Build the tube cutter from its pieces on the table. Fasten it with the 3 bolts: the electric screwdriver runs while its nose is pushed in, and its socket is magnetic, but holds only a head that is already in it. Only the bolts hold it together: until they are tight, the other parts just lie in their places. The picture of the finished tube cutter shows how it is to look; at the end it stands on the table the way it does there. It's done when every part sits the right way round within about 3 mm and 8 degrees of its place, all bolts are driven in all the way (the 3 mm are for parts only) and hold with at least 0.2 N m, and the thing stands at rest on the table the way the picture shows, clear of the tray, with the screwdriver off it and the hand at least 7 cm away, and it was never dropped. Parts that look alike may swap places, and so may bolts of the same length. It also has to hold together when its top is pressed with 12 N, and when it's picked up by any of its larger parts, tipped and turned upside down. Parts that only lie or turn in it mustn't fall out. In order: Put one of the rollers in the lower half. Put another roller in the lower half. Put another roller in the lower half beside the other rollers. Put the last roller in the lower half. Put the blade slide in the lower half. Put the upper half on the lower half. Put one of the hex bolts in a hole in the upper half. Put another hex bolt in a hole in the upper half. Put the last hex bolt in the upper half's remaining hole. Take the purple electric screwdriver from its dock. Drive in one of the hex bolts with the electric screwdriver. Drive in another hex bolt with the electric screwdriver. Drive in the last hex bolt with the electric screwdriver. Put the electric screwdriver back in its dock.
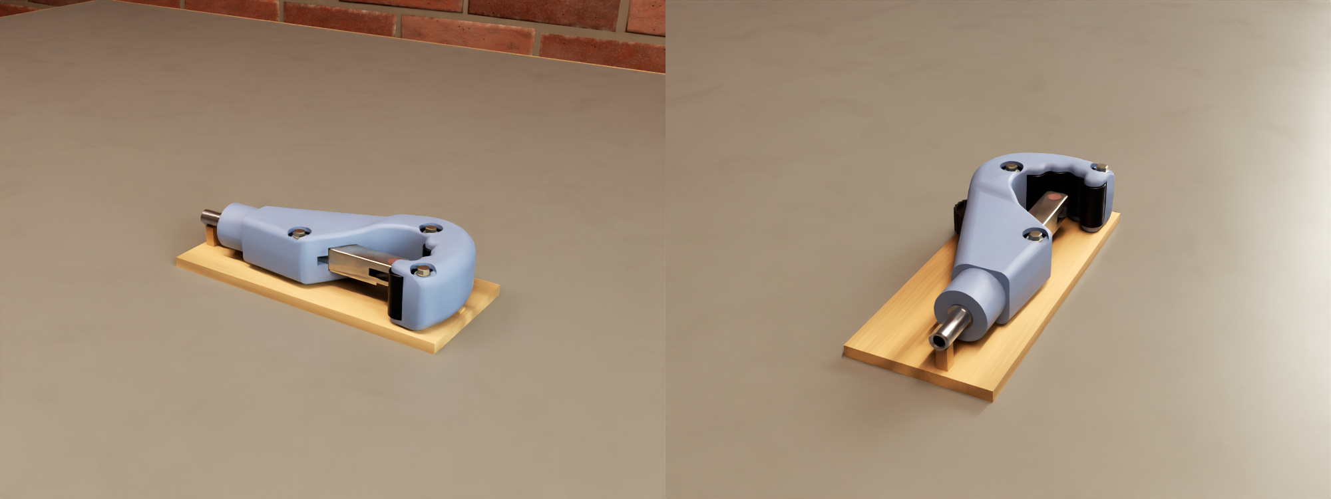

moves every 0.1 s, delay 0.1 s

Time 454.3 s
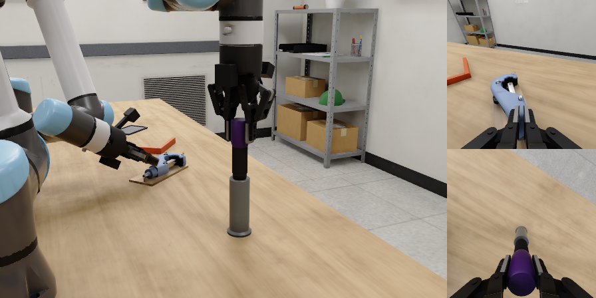C516 R507548444500600500580500439034 L453584516562553558568500427006

hold
L500503501
hold
hold
hold
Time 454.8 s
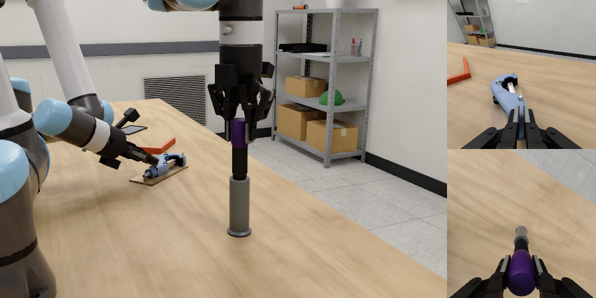C516 R507548444500600500580500439034 L453584516562553558568500427006

hold
hold
hold
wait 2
R500497500
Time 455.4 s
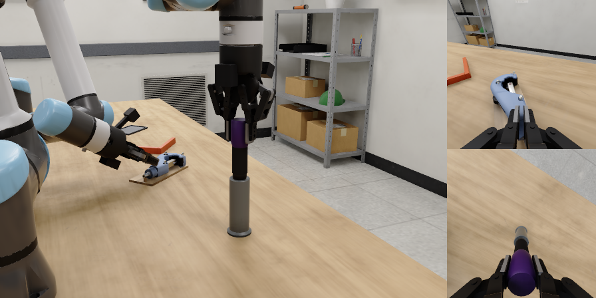C516 R507548444500600500580500439034 L453584516562553558568500427006

R500491500
R500480500
R499469500
R499460501
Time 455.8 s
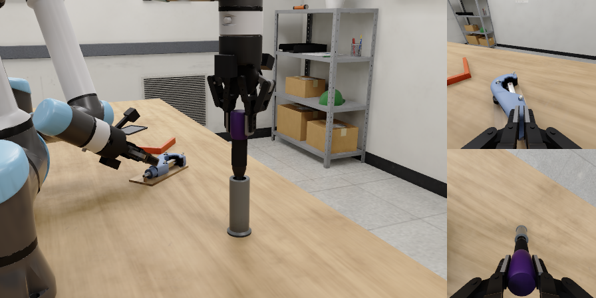C516 R506542444500600500580500439034 L453584516562553558568500427006

R499456502
R499455501
R499455499
R498457506
